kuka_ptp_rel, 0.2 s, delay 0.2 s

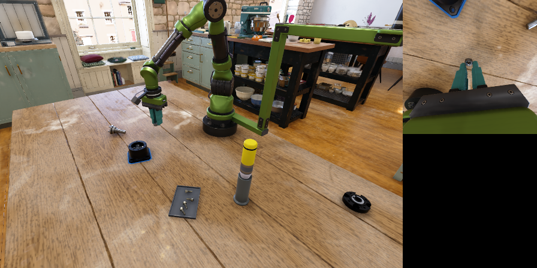R joints -33 19 -59 130 6 51 99, 273 -113 78, -4 -3 -100, 47 -89 1, 15. Camera 601 621 494, -53 -67 -52, -79 61 1

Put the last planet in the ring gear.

PTP_REL {A1 2.24, A2 3.02, A3 6.17, A4 -6.68, A5 0.19, A6 3.00, A7 -9.12}
GRIP(0.0)
